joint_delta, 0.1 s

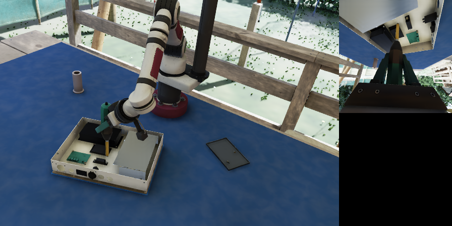R joints -21 43 90 -62 88 113, 400 3 138, -10 -65 -75, 99 -15 1, 34. Camera 969 546 768, -71 -39 -58, -54 84 9

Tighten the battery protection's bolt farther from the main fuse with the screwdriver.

R502504502503494505466
